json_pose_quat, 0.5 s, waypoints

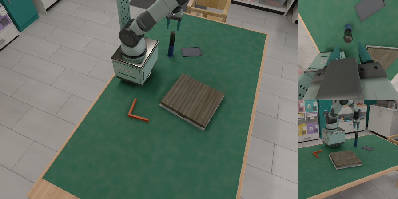R 142 265 262, 0 0 -100, 100 9 0, 58. Camera 463 -848 1108, -23 51 -83, 91 41 0
{"arm": {"position": [0.142, 0.265, 0.262], "rotation": [0.000, -0.675, -0.737, 0.001], "gripper": 0.058}}

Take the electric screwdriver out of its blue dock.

{"arm": {"position": [0.142, 0.273, 0.243], "rotation": [0.000, -0.632, -0.775, -0.001]}}
